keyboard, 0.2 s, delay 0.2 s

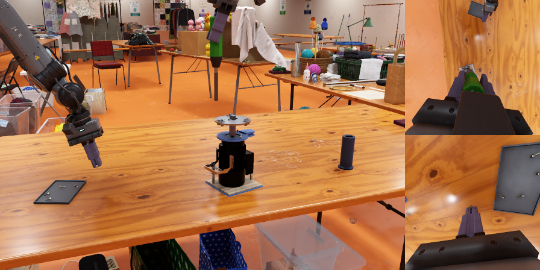R -314 405 1079, 29 96 -1, -95 28 -15, 2. L 29 50 1073, -34 94 -4, -9 1 100, 37. Base. Camera 1236, 0 29 96, 100 1 0

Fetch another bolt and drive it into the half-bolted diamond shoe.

R> d21 r11 k4 q5 l5 x2 L> a12 r2 w2 x37
